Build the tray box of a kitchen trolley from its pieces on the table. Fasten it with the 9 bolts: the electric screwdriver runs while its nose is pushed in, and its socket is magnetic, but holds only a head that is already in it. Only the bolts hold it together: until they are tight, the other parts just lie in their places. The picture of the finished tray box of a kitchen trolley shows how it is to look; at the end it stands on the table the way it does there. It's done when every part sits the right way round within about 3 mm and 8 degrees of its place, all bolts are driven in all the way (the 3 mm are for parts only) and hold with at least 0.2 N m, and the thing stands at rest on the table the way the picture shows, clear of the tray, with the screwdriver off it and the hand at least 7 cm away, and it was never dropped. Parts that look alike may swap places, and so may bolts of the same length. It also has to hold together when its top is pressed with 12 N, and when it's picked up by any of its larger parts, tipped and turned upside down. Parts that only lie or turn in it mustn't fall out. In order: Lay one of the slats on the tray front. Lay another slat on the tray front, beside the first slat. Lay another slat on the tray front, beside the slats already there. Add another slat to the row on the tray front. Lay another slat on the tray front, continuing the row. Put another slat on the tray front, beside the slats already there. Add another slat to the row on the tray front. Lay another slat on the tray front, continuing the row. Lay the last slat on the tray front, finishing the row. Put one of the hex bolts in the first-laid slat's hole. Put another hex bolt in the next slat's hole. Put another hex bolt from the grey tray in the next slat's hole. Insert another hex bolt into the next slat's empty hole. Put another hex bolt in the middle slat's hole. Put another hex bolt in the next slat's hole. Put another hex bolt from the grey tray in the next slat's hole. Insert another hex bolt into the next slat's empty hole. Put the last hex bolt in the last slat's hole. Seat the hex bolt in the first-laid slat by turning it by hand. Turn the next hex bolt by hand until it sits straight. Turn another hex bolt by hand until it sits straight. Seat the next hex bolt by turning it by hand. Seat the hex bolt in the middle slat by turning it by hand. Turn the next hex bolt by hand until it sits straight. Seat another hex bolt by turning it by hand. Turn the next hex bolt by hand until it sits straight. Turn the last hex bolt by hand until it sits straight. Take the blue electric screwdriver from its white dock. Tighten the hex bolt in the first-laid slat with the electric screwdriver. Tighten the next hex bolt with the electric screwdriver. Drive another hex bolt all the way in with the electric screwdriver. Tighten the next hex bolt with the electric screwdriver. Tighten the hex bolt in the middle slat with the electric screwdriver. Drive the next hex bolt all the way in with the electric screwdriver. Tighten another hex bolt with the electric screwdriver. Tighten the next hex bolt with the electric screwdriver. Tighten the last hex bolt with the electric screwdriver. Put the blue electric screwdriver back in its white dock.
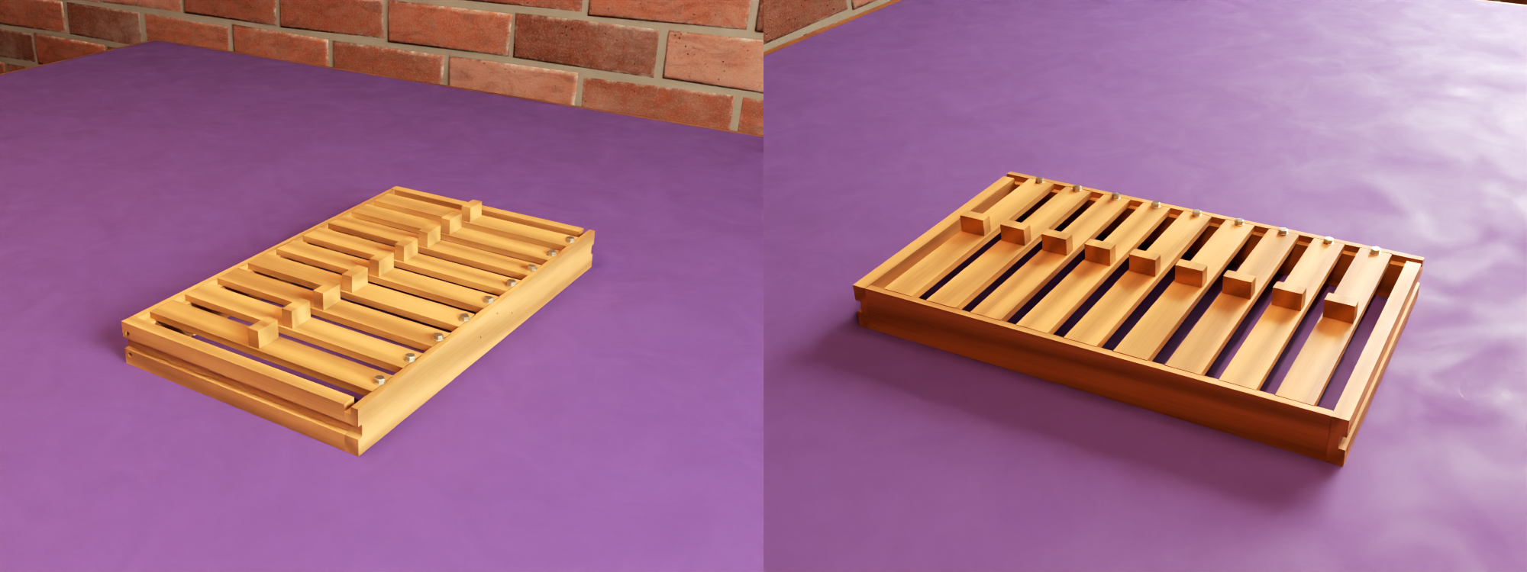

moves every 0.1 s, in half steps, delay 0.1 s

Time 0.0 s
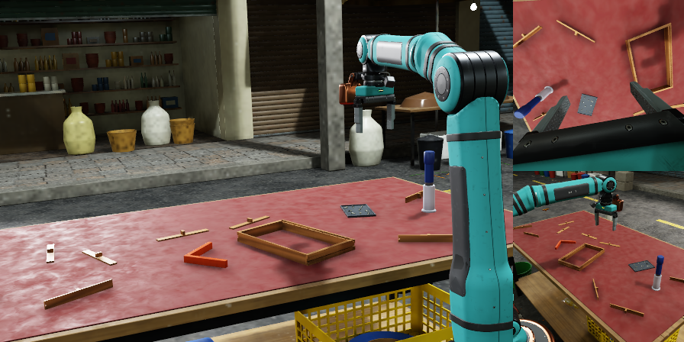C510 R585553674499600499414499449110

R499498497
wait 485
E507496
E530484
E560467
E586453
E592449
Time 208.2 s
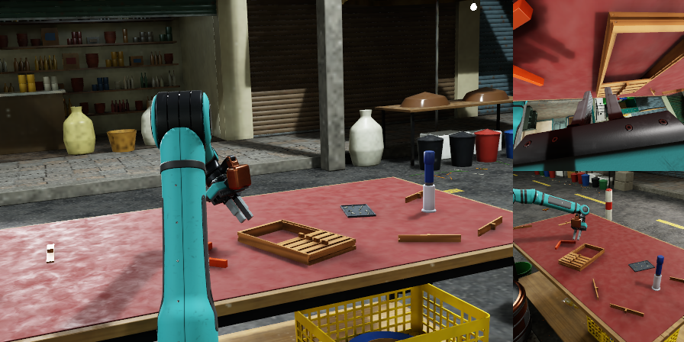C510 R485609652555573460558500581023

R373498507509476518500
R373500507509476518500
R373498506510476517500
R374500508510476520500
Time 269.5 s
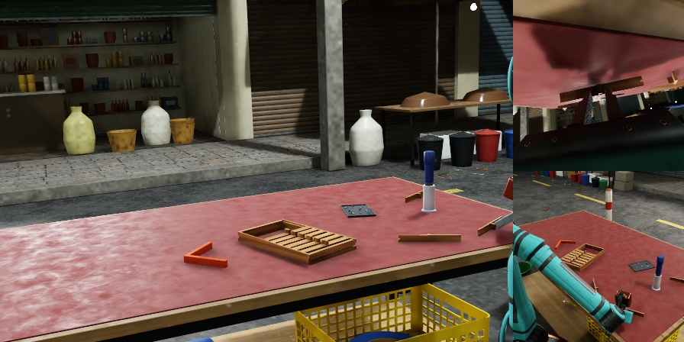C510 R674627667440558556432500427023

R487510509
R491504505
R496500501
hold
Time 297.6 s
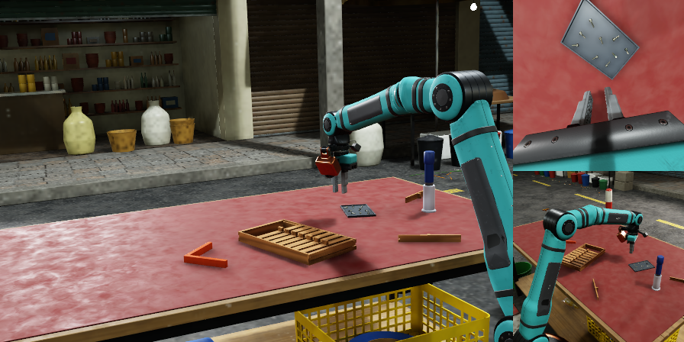C510 R567611730500600500574500433023

R601502570501560499500
R601502568500560503500
R601506569500560504500
R603508566497562512500
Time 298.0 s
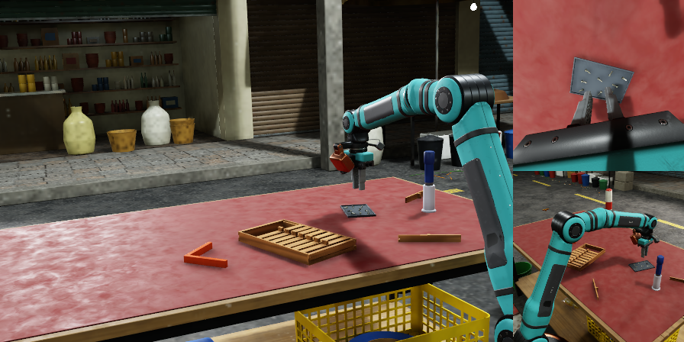C510 R586612743500600499544500410023

R605510561496562516500
R609512556498560524500
R611514550501560533500
R611516547505558540500
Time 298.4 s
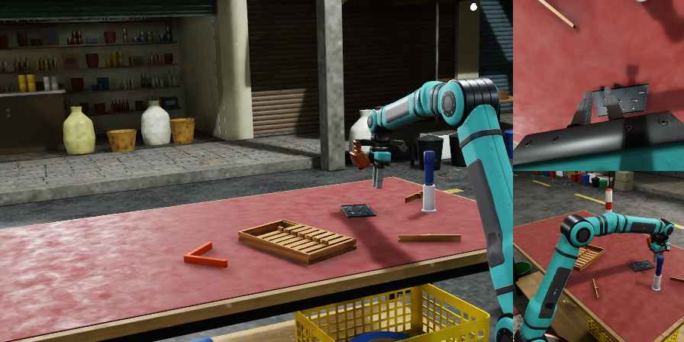C510 R604614755490599499507499400023

R611518543509558548500
R609518537514554553500
R607520531520552557500
R602520525526550557500
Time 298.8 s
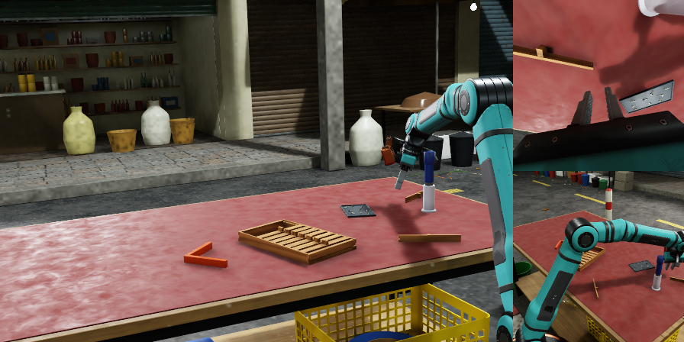C510 R624618763464593511471500404023

R599520521530548555500
R592520520533544549500
R579520521530540540500
R555520521525530529500
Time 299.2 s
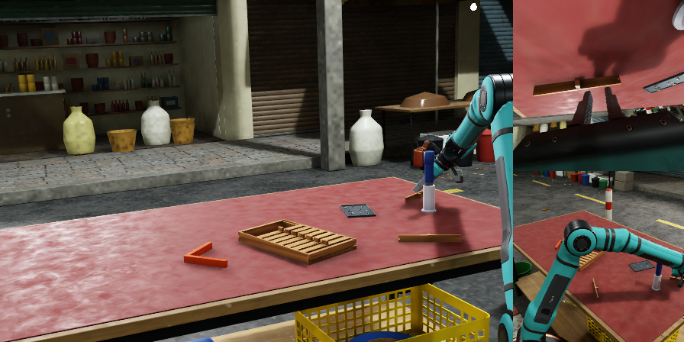C510 R642622768442572539444499417023

R525518519516520518500
R503516513
R495506507504504502500
hold
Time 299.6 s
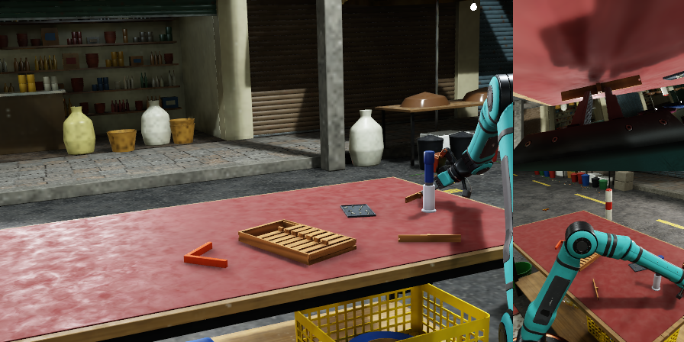C510 R650625772440558555432499427023

hold
hold
R499498499
hold
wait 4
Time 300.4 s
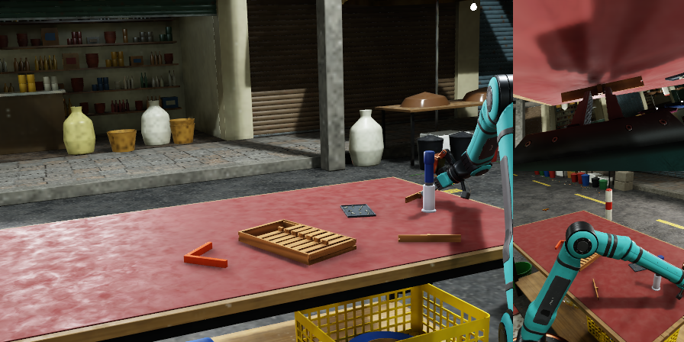C510 R649626773440558556432500427023

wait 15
R494500500
R486504505
R481510509
R483510511
R488508508
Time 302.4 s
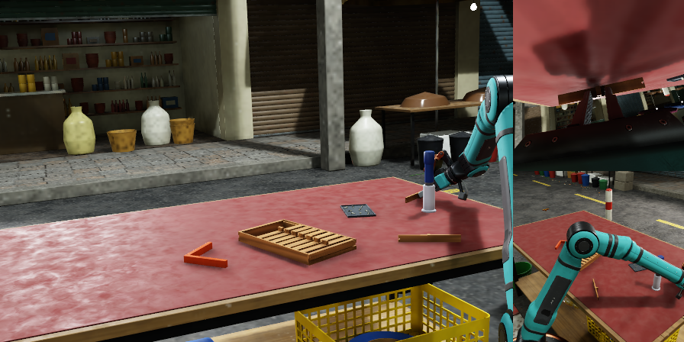C510 R647628774440558556432500427023

R493502504
hold
hold
R499496499500500500476
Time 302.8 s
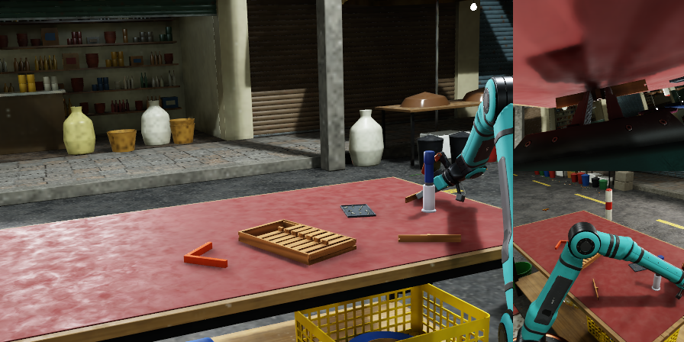C510 R646629775440558556432500427023

hold
hold
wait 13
R500490497
R497474497500498500500
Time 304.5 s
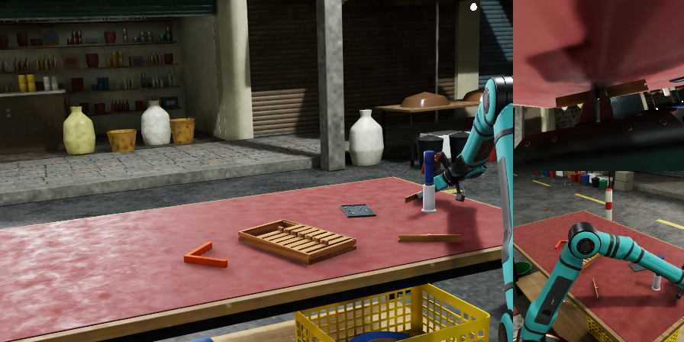C510 R646629775440558555432500427006

R483458494497492497500
R457448488495480491500
R426450481489468485500
R401458473486454480500
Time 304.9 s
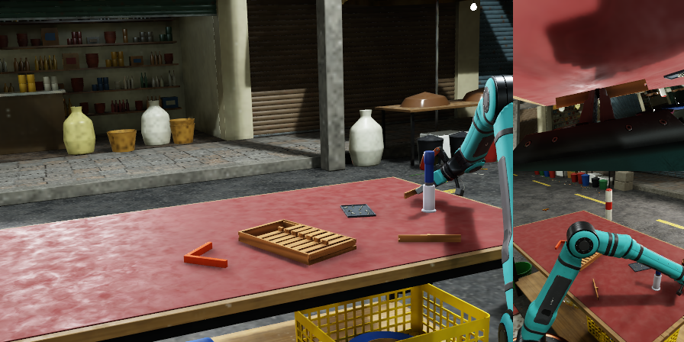C510 R643623774439560552435500424006

R387464470485448476500
R381468467487442473500
R378468463489440472500
R378470458491440469500
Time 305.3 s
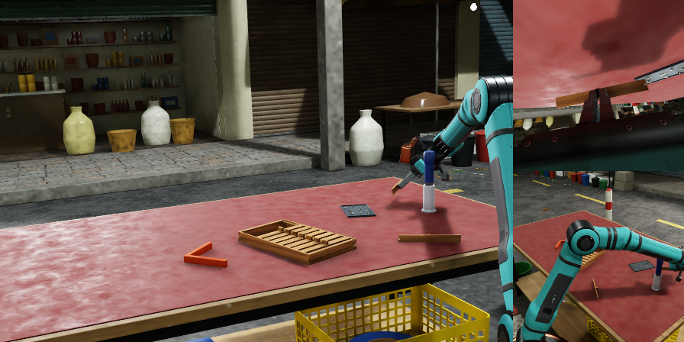C510 R624617770436572528461501408006

R380474452494438468500
R382478446497438468500
R384478439500436468500
R387480436503436466500
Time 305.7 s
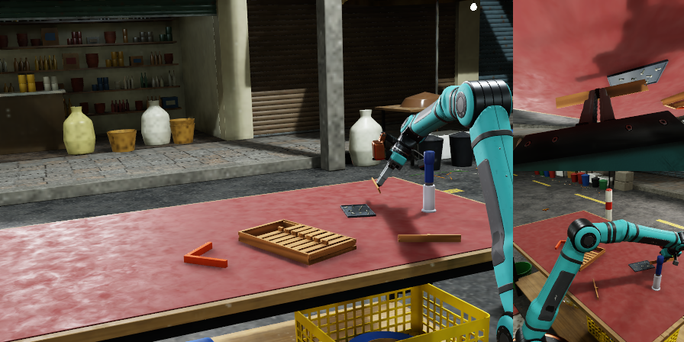C510 R603613762447585502498501400006

R389482431507436466500
R391486427510436467500
R393488423513436470500
R394488421516436470500
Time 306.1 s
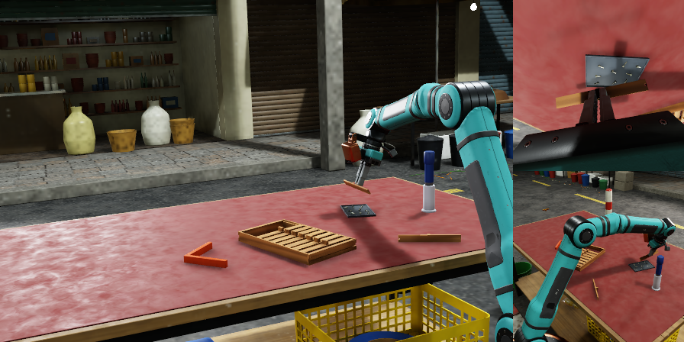C510 R583610750468594488537501407006

R394488422519436472500
R396490422524436475500
R396490422525436479500
R397488419527436482500
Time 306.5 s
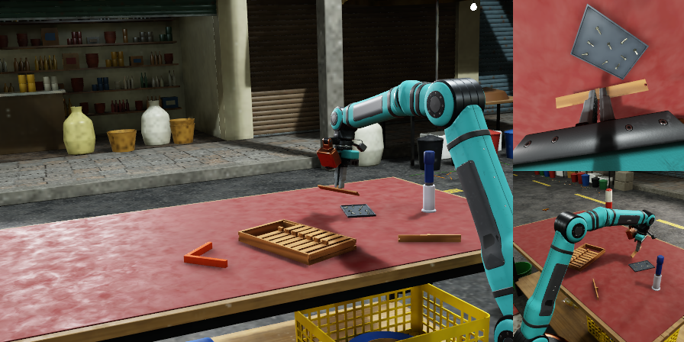C510 R564609736489599491571501429006

R396490417530436483500
R396492415532436486500
R400496412533436490500
R405498411532436494500
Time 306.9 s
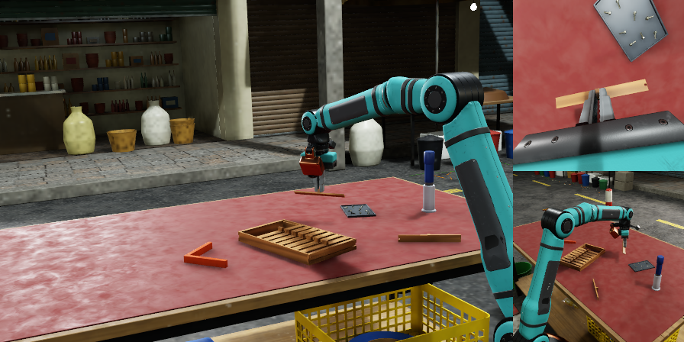C510 R545608722501600508593502463006

R408502408532436497500
R412506402533436500500
R419510398532438504500
R425512394532438509500
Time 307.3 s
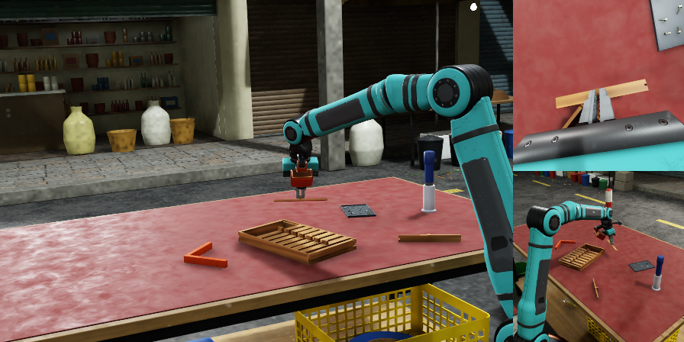C510 R530608708499597526600502498006

R429514392529440512500
R432514392528440513500
R439516399525444513500
R448520414520452513500
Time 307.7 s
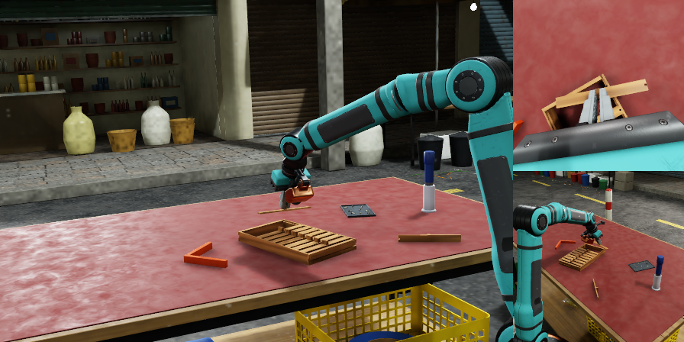C510 R514611687479588542592503540006

R462528436514464512500
R479532462
R492530484502492504500
hold
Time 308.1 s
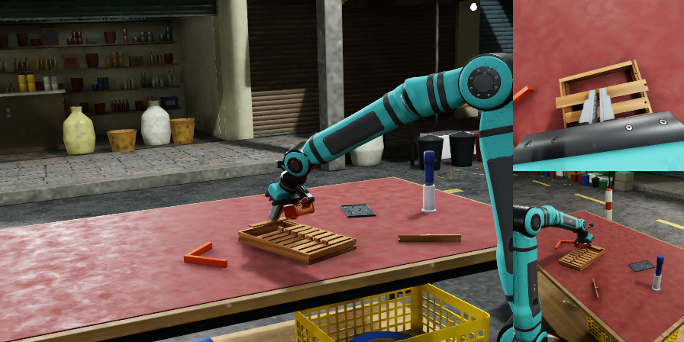C510 R507616674463582544579503561006

R503506500
hold
hold
hold
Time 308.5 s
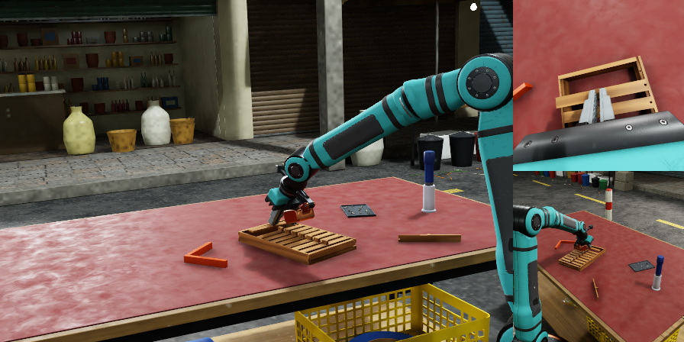C510 R506619674462582544578503562006

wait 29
R503500500
R504504501
R504506501
R504506501
R504504501
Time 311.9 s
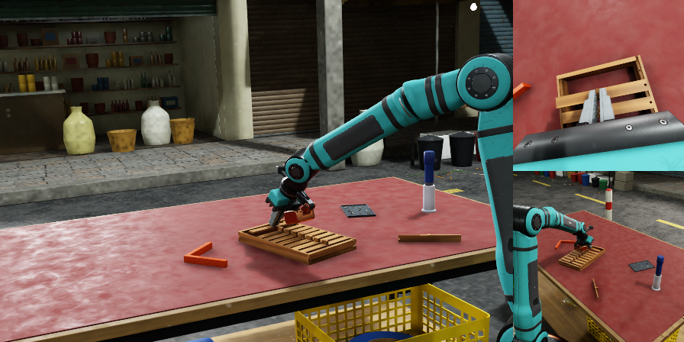C510 R507620674462582544578503562006

R506504502502500501500
R506502502503500500500
R504502501504500498500
R503502500502500497500
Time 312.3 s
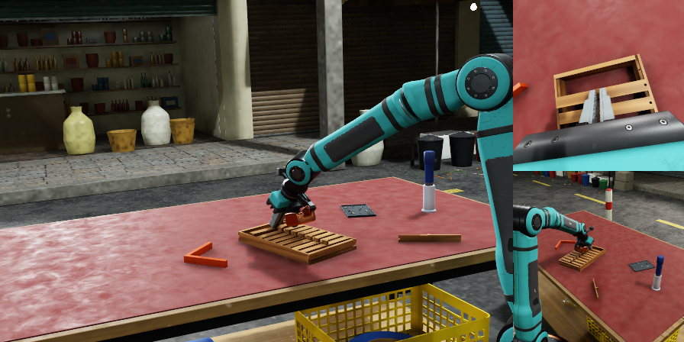C510 R507621674462581544578503562006

R501502498502500497500
hold
R501498498501500498500
R503498500
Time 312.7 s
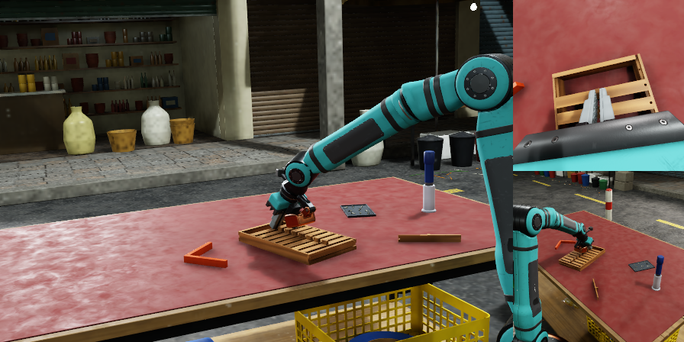C510 R507622674464581545578500562006

hold
hold
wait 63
R501496498500500500514
hold
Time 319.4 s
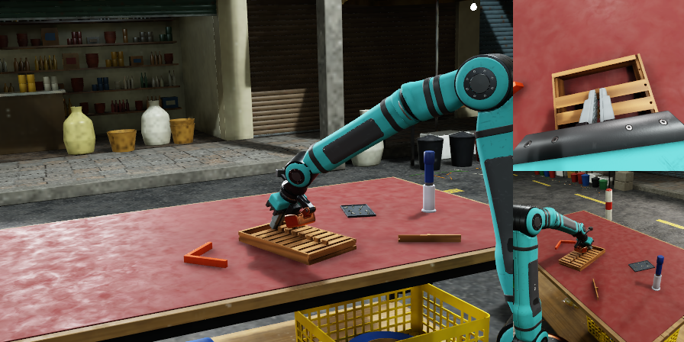C510 R507622674464581545578500562006

hold
R503498500
R503494500
R508480499
R521466496498504499500
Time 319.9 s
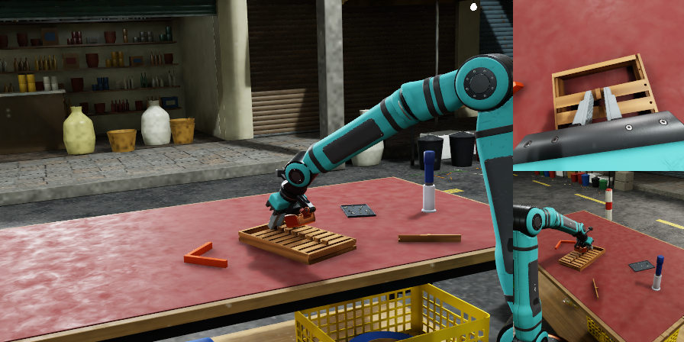C510 R507622674464582545578500562020

R549460490495510496500
R579464483491516493503
R607474478487522490500
R621484476483526490500
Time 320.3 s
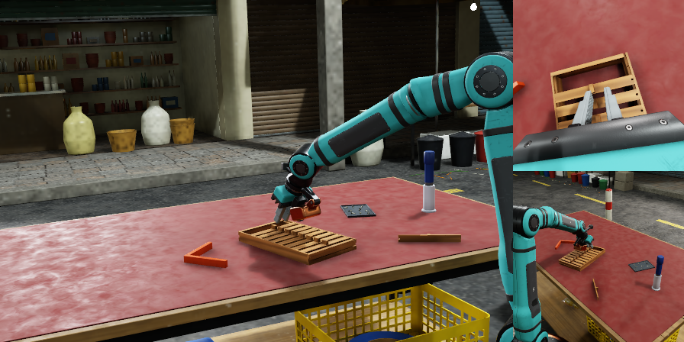C510 R514616673468583545581500558023

R629494473481528489500
R630496474481528489500
R632502472481528489500
R630502473482528491500
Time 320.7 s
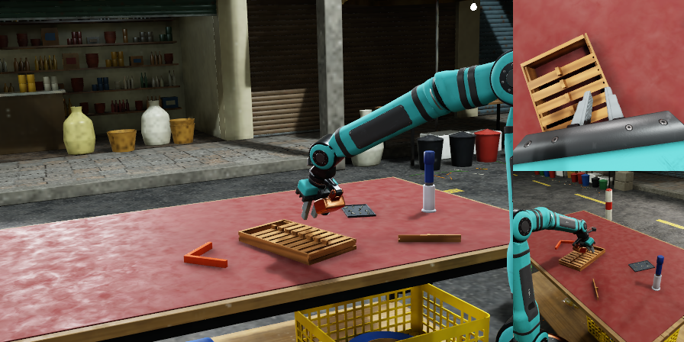C510 R536614668480590540590500545023

R630504473482528492500
R631504474480528492500
R629506475479530493500
R629506474479530494500
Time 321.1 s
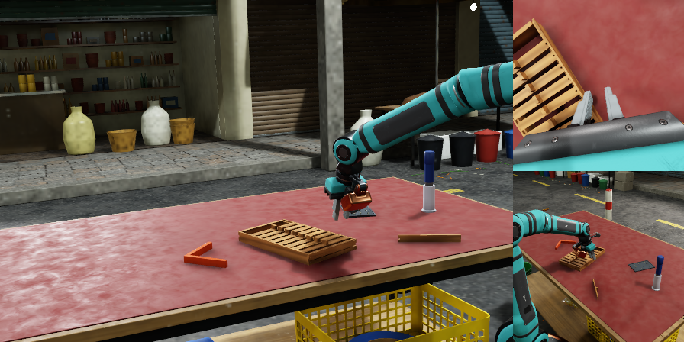C510 R559615664490594532596500529023

R628506475481528495500
R630506473478528496500
R628508474478528497500
R628512473478528497500
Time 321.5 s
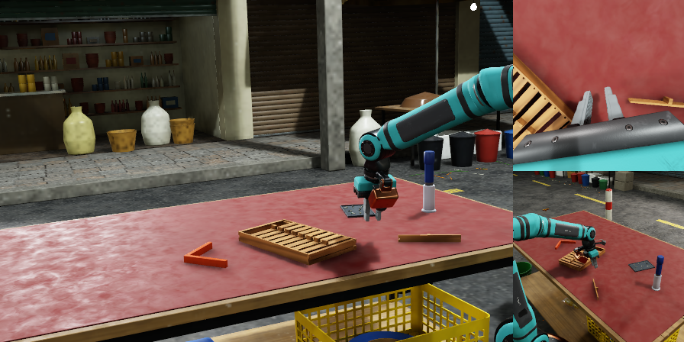C510 R582616659497598521599501512023

R628514473480528499500
R627518474480528497500
R616524475482526498500
R597528479484520499500
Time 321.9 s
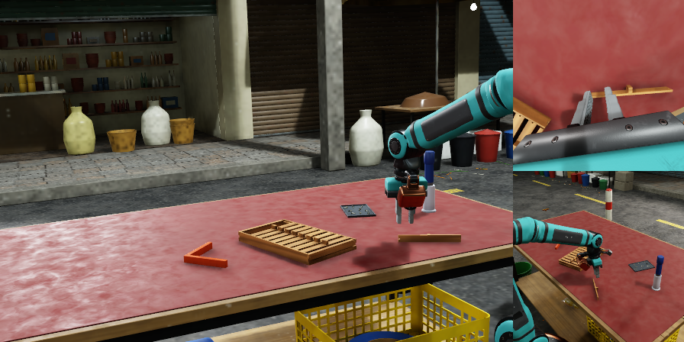C510 R604619655500600508600501494023

R563532484490514499500
R533530492
R512520496498504498500
hold
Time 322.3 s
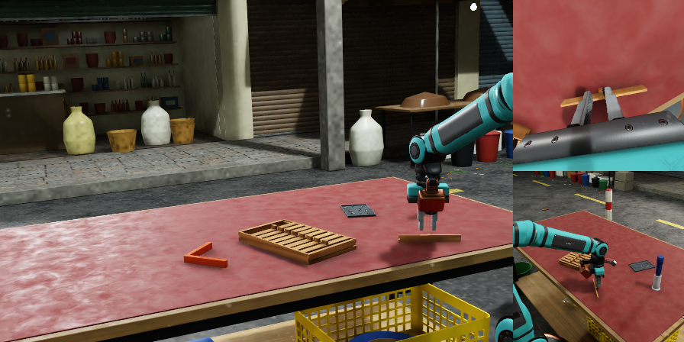C510 R617624652500600501599500485023

hold
hold
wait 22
R502508498
R500518498
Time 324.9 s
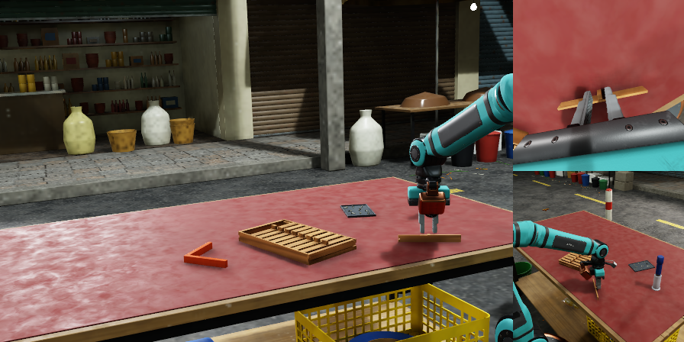C510 R618625652500600500599500484023

R500524498
R500522498
R502516498
hold
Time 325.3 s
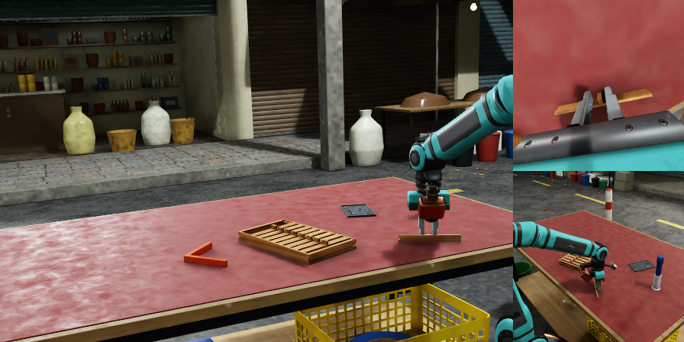C510 R618629652501600500599499484023

R500502498
R500500498
R500500498500500500476
hold
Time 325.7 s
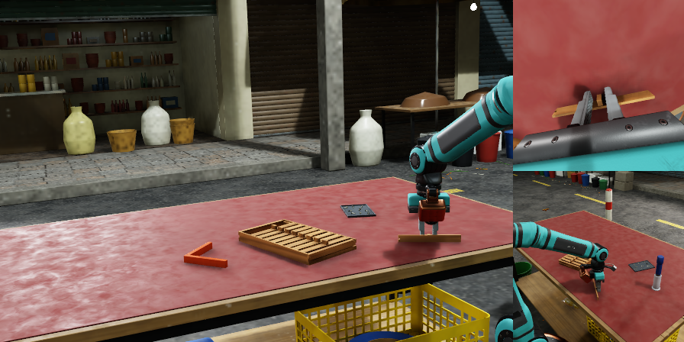C510 R618631652501600500599499484023

hold
hold
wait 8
R500492498
R500480498
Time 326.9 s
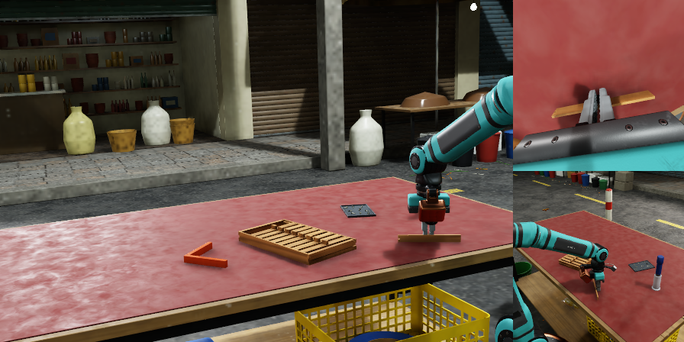C510 R618631652501600500599499484006

R494466503500506500500
R476460514500520500500
R454464526500538500500
R430476537502556502500
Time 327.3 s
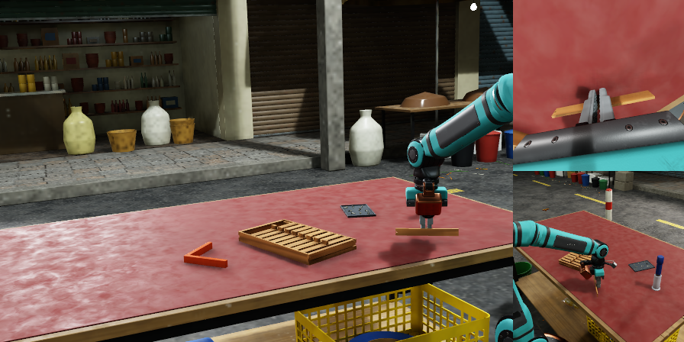C510 R615625653501600500597499477006

R422492540502564501500
R428508536501560502500
R445520528501546502500
R469530515501526502500
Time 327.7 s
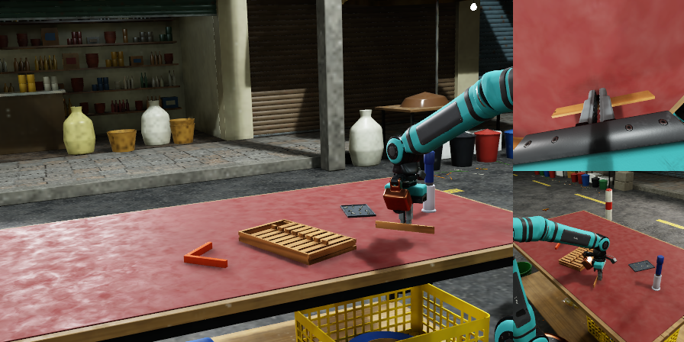C510 R602625660501600500582499443006

R488530507501512502500
hold
hold
R502500499
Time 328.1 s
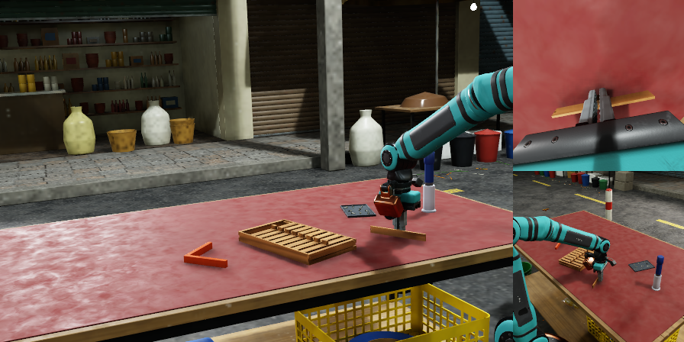C510 R599629662501600500577500437006

hold
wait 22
R500502497
R500504497
R502504499
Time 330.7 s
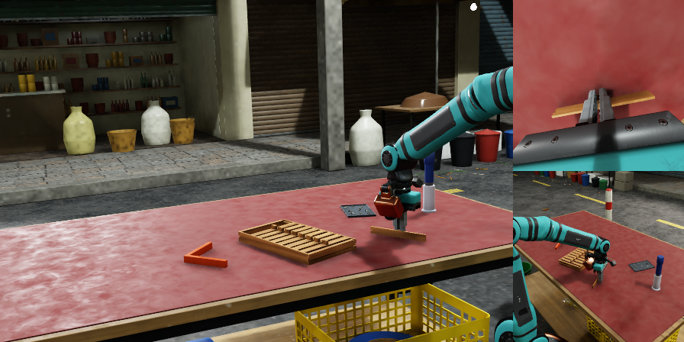C510 R599630661501600500577500437006

R502502499
R502502499
hold
hold
